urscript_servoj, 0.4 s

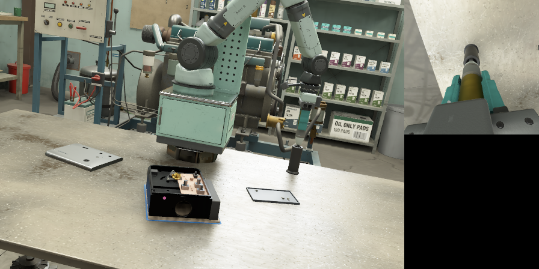R joints -74 34 24 120 -27 32 24, -24 380 182, 0 0 -100, 100 6 0, 34. Camera 1536 284 501, -95 -16 -26, -20 97 14
servoj([-1.2871, 0.5943, 0.4252, 2.0883, -0.4625, 0.5514, 0.4188])
rq_move(164)

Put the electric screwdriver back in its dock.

servoj([-1.2920, 0.6013, 0.4188, 2.0901, -0.4686, 0.5411, 0.4233])
rq_move(253)
